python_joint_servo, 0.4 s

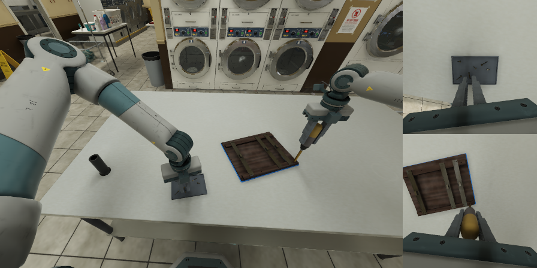R joints 101 61 -101 101 -85 90 40, 580 -416 168, -3 -3 -100, 0 -100 3, 35. L joints 105 20 -127 131 -101 57 131, 409 86 37, 0 0 -100, 36 -93 0, 13. Torso joints 643. Base. Camera 136 3 612, 72 4 -70, 5 -100 0
right.servo_j([1.766, 1.062, -1.763, 1.763, -1.486, 1.569, 0.691])
right.gripper.move(0.035)
left.servo_j([1.829, 0.341, -2.216, 2.293, -1.761, 0.998, 2.293])
left.gripper.move(0.013)
torso.move(0.643)
base.move(0.000, 0.000, 0.000)

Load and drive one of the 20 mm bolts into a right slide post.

right.servo_j([1.760, 1.067, -1.764, 1.769, -1.492, 1.557, 0.692])
right.gripper.move(0.025)
left.servo_j([1.830, 0.341, -2.216, 2.292, -1.759, 0.998, 2.291])
